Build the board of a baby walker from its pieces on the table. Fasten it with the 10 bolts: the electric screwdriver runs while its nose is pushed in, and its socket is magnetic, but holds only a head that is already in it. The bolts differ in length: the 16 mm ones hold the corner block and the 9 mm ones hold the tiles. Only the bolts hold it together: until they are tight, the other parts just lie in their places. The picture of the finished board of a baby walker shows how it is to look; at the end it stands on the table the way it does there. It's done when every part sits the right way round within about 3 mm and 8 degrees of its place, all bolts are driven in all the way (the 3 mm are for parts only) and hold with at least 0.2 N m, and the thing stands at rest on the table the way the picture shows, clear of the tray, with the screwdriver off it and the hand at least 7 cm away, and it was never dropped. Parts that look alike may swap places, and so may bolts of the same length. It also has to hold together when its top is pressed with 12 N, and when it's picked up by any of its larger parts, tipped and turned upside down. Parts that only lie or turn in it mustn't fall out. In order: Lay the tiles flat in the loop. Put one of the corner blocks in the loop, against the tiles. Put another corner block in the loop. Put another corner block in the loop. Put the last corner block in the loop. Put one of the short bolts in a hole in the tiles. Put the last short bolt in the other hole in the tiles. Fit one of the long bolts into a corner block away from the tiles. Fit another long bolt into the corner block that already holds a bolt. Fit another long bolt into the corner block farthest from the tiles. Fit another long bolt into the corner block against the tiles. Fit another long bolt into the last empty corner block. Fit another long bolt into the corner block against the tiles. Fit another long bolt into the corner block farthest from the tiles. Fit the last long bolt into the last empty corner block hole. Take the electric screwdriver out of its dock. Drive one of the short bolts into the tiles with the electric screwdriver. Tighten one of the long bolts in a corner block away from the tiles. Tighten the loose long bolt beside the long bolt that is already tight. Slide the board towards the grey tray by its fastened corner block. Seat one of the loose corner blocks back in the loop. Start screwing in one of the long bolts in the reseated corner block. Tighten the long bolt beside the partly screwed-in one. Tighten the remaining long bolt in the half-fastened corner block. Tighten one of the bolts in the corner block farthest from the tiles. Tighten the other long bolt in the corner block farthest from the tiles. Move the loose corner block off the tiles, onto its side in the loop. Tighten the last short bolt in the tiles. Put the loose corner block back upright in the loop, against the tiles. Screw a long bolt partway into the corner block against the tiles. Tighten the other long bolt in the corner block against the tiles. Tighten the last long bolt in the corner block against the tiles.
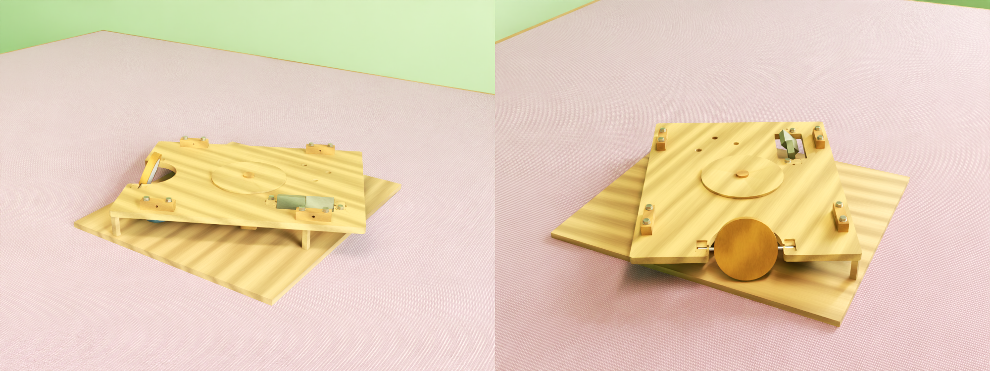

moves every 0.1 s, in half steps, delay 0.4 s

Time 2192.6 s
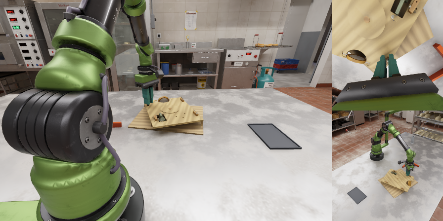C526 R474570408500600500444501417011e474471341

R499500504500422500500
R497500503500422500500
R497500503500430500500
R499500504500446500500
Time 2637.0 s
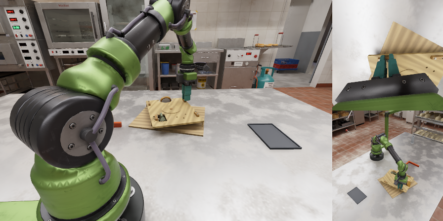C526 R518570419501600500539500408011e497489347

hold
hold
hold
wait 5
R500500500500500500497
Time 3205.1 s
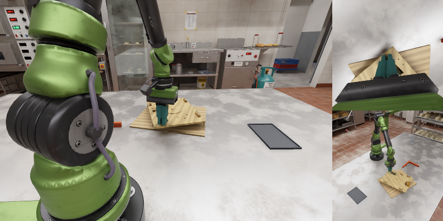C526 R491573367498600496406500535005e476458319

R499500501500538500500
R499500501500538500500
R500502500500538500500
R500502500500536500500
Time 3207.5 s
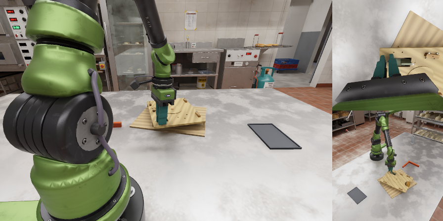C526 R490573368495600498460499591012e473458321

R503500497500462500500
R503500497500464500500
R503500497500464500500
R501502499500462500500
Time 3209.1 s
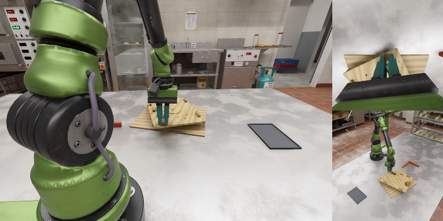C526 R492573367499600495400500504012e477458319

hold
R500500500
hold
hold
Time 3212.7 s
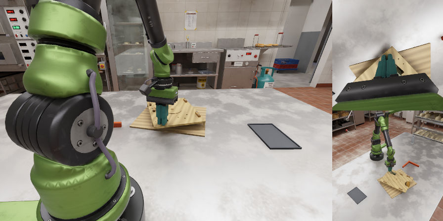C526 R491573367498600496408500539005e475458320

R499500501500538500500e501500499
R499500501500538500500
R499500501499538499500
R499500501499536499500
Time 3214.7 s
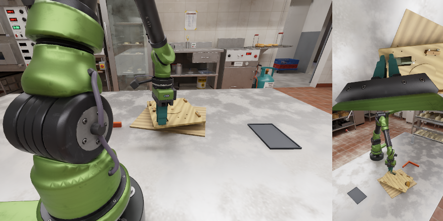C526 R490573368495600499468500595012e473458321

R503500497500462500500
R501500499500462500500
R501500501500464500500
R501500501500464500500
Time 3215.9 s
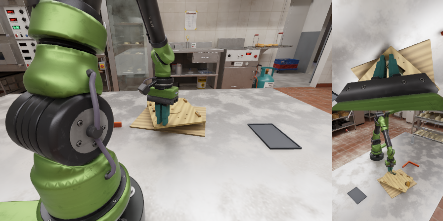C526 R491573367497600495409499541012e476458320

R503500500500466500500
R503502500500474500500
R501500501501482499500
R500500500
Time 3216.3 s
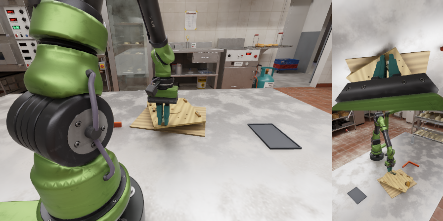C526 R492573366499600495401499513012e477458319

R500500500500498500500
hold
hold
hold
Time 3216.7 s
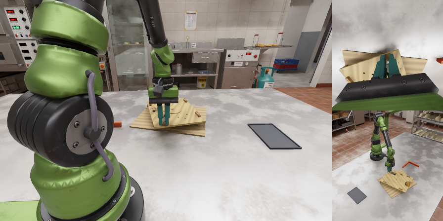C526 R492573366500600495400500493012e477458319

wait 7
R500500500500500500497
hold
hold
hold
hold
R500500500500500500497
hold
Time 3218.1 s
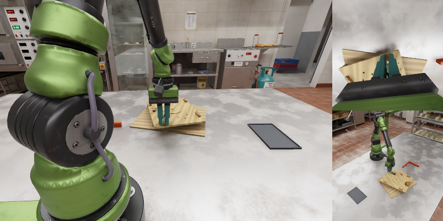C526 R492573366500600495400500492012e477458319

hold
hold
hold
R501500501500500500508
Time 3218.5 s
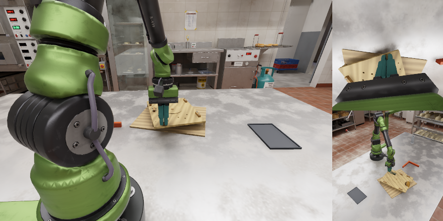C526 R492573366500600495400499492005e477458319

R501500501500506500500
R500500500500514500500
R500500500501524499500
R499500499500532497500
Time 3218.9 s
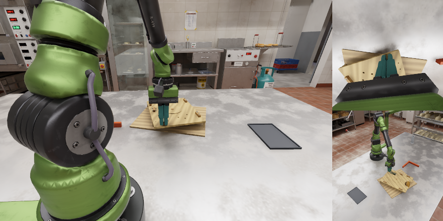C526 R492573366500600495400499492005e477458319

R499500499499536499500
R499498499500538500500
R499498501500538500500
R499500501500538500500
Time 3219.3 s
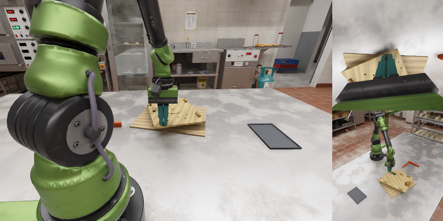C526 R492573366499600495400499505005e477458319

R497500503500538500500
R497500503500538500500
R497500503500538500500
R497500503500538500500
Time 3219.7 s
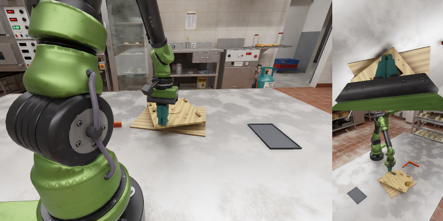C526 R491573366498600495405500532005e476458320

R499500504501536499500
R499500504501536499500
R499500504500538500500
R499500504500538500500
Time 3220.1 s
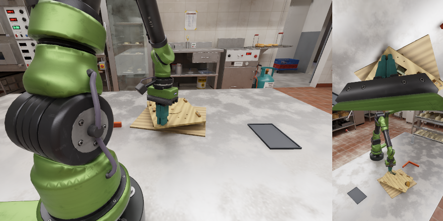C526 R490573366497600495418500557005e475458320

R499500504501538499500
R499500504501536499500
R500500503501536501500
R500500503501538501500
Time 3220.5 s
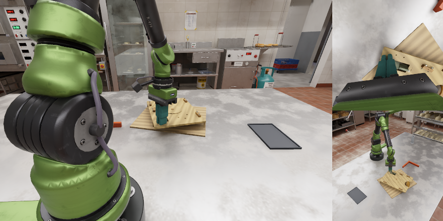C526 R490573367496600496437500578005e474458321

R500500503501532499500
R500500503500524497515
R500498503500514500507
hold
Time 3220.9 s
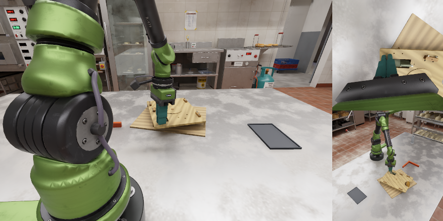C526 R490573367495600497457500590005e473458321

hold
hold
R499500499500494500500
R500500497500486500500
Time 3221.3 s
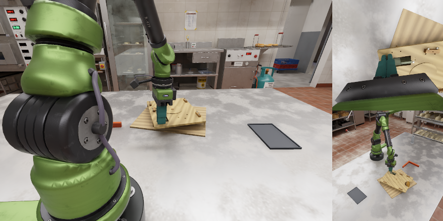C526 R490573368495600499475500597007e472458321

R503500497500476500500
R503500497500468500500
R503500497500464500500
R503500497500464500500
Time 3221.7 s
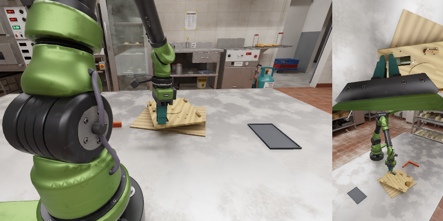C526 R490573368495600499472500596012e472458321

R503500497500462500500e511500497
R501500496500462500500
R500500497500462500500
R501500499500464500500
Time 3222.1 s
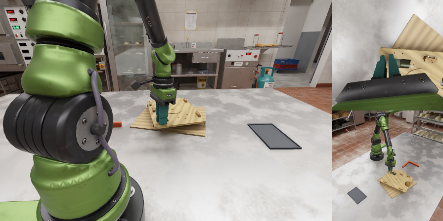C526 R490572367495600498451500587012e473458321

R504500498500464500500
R501500499500462500500
R501500499500462500500
R503500497500462500500
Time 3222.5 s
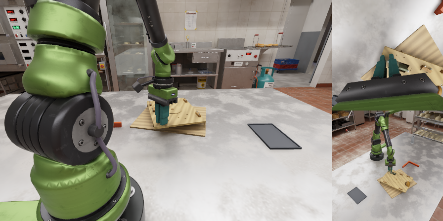C526 R490572367496600496428499570012e475457320

R504502498500464500500
R503502500500464500500
R503502500500462500500
R503500500500462500500
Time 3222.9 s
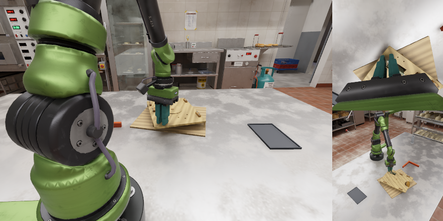C526 R491572366497600496412499547012e475458320

R503500500500462500500
R503500500500464500500
R501502499500470500500
R500502500501476499500
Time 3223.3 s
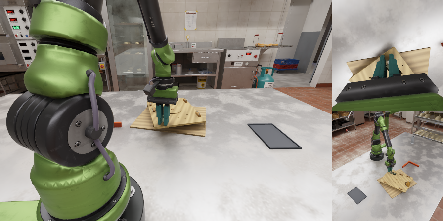C526 R492573366498600495403499525012e477458320

R500500500500486500500
R500498500500494500500
hold
R500500500
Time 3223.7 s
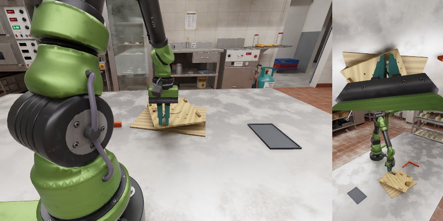C526 R492573366499600495400499499012e477458319

hold
hold
hold
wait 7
R500500500500500500497
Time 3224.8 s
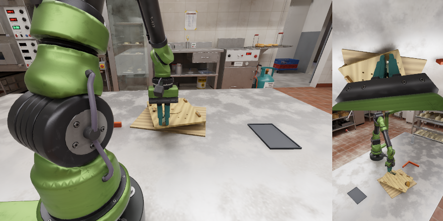C526 R492573366500600495400500492012e477458319

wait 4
R500500500500500500497
hold
hold
hold
R501502499
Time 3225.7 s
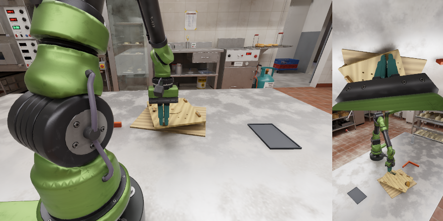C526 R492573366500600495400500492006e477458319

R503500497500504500508
R501500499500510500500
R501500499499518499500
R499500499499528499500
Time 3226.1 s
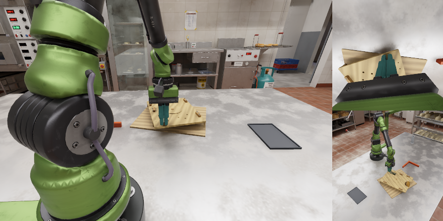C526 R492573366500600495400500492005e477458319

R497500500500536500500
R497500500500538500500
R497500500499538501500
R497500500500538500500
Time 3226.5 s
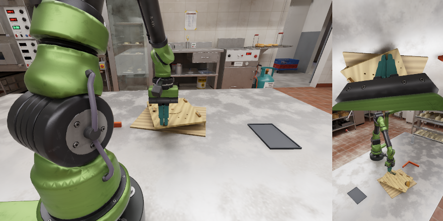C526 R492573366500600495400500502005e477458319

R497498500500538500500
R497498500500538500500
R499498501500536500500
R497500503500536500500
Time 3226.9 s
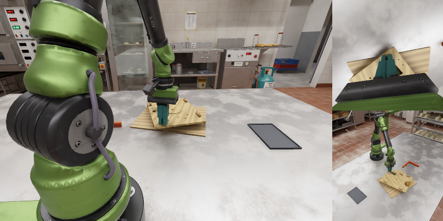C526 R492573366498600495404500529005e476458320

R497500503500538500500
R497500503500538500500
R497500503500538500500
R497500503500536500500
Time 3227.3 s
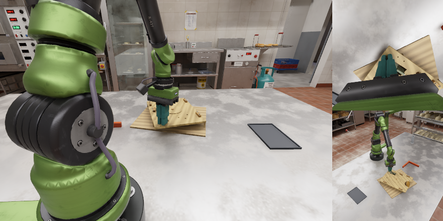C526 R491573367497600496416500554005e475458320

R497500503500536500500
R497500503500538500500
R497500503500538500500
R497500503500536500500
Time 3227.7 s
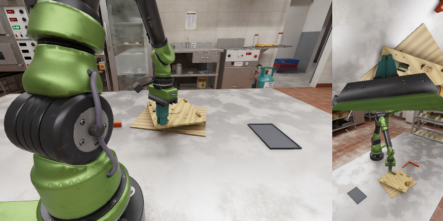C526 R490573367496600496435500576005e474458320

R497500503501534501500
R497500503501528501500
R497500503500518500514
R499500501500508500507
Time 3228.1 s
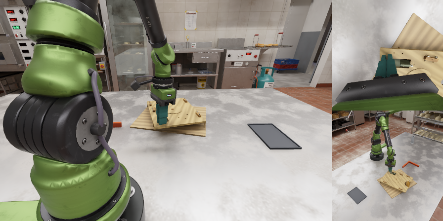C526 R490573367495600497458500591005e473458321

hold
hold
R500500500500496500497
R501500499500490500500
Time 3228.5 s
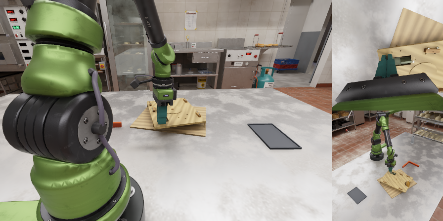C526 R490573368495600498475500597005e472458321

R501500499500480500500
R501500499500470500500
R503500497500464500497
R503502497500462500500
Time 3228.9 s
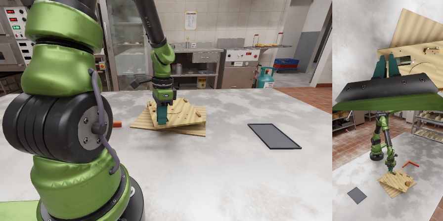C526 R490573368495600499474500596012e472458321

R500500497500462500500
R500500497500464500500
R500500497500464500500
R503500497500462500500
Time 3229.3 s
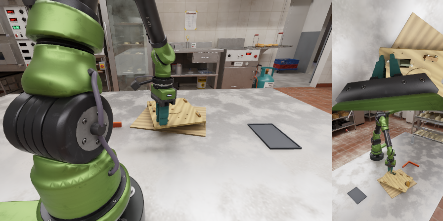C526 R490573368495600498453500588016e473458321

R503498497500462500500
R503498497500462500500
R503500497500462500500
R501500499500464500503
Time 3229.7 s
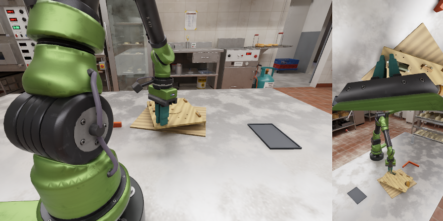C526 R490573367496600497431500572013e474458320

R501500499500464500500
R503500500500462500500
R503500500500462500500
R503500500500464500497e513502498
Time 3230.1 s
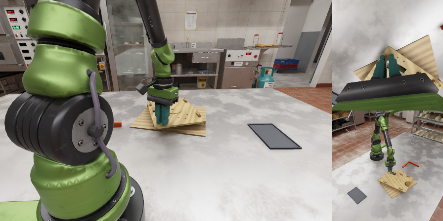C526 R491573366497600496413500550013e475458320

R503500500500464500500
R506502500500462500500
R503502500500464500500
R501500499500472500500
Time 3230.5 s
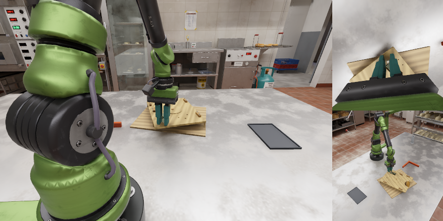C526 R491573366498600495403500524016e476458320

R501500499500482500500
hold
hold
R500500500500500500503
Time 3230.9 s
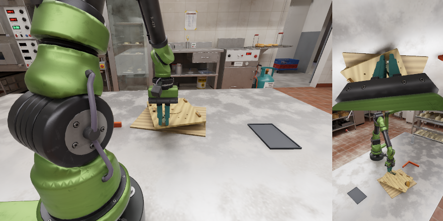C526 R492573366500600495400500498013e478458319

hold
hold
R500500500500500500497
hold
hold
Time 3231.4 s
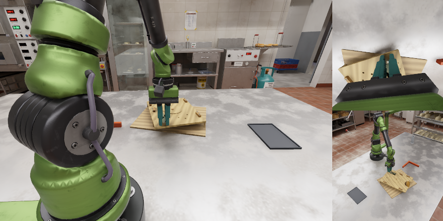C526 R492573366500600495400499492013e478458319

hold
hold
hold
hold
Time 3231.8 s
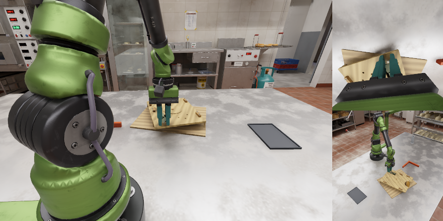C526 R492573366500600495400499492013e478458319

hold
R500500500500500500503
hold
hold
hold
R500500500500500500497
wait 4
